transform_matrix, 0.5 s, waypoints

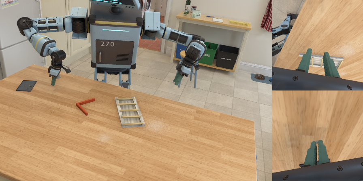R 261 -403 825, -4 -23 -97, 100 -9 -2, 6. L 422 383 951, 0 -35 -94, 100 -3 1, 30. Base. Camera 1827 -47 1665, -87 11 -48, 8 99 8
right matrix: 0.083 0.996 -0.043 0.261 0.969 -0.091 -0.229 -0.403 -0.232 -0.023 -0.972 0.825; gripper: 0.006
left matrix: 0.029 1.000 0.002 0.422 0.938 -0.026 -0.346 0.383 -0.346 0.012 -0.938 0.951; gripper: 0.030
base: 0.000 0.000 0.000

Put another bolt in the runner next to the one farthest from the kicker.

right matrix: 0.089 0.996 -0.026 0.339 0.980 -0.083 0.181 -0.214 0.178 -0.042 -0.983 0.832; gripper: 0.000
left matrix: 0.028 1.000 0.002 0.422 0.937 -0.026 -0.347 0.383 -0.347 0.012 -0.938 0.951
